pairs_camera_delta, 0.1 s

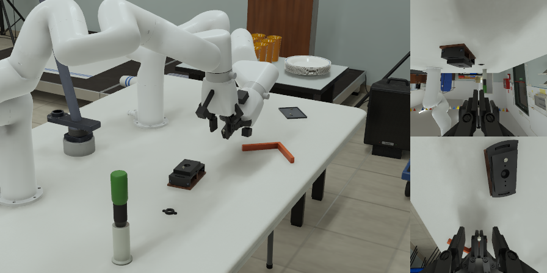R 47 -33 1765, 6 88 48, -84 -22 50, 46. L 69 -19 1808, -49 70 -51, 84 22 -50, 2. Camera 786, 2 -93 -37

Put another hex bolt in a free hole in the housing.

R: position x=-1 y=+0 z=+1 grip=-40 | L: position x=+0 y=+0 z=+0 grip=-2
